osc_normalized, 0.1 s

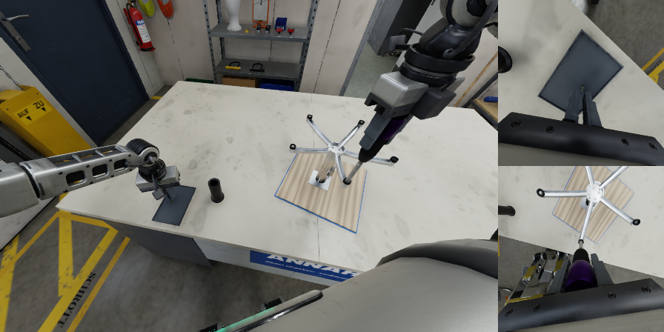R 287 -339 340, 0 0 -100, 0 -100 0, 37. L 501 137 35, 0 0 -100, 8 100 0, 8. Base. Head -18 50. Camera 113 -23 572, 61 -20 -77, -31 -95 0

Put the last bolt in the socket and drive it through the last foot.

[0.000, 0.000, 0.000, 0.000, 0.000, 0.000, 0.51, 0.000, 0.002, 0.002, 0.000, 0.000, -0.040, 0.83, 0.000, 0.000, 0.000, 0.000, 0.000]
